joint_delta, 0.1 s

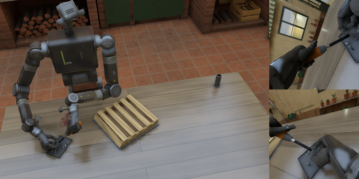R joints 3 35 -17 92 85 -37 7, 444 -173 28, 1 82 -57, 100 -1 0, 0, tips 18 41 106, 19 53 108, 7 45 63, -10 43 56, -22 42 51. L joints 26 1 -60 100 -34 -81 27, 469 -36 109, 48 37 -80, -85 41 -32, 0, tips 65 -96 78, 21 -31 75, 6 -28 63, -11 -27 58, -28 -41 71. Torso joints 324. Base. Camera 1534 163 1415, -72 10 -68, 18 98 -4

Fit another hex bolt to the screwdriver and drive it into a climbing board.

R500500499501498500502500t501506496i501495496m500500500r500500500l500500500 L500503496501496507503500t499501502i501500496m500497496r500498496l500499499
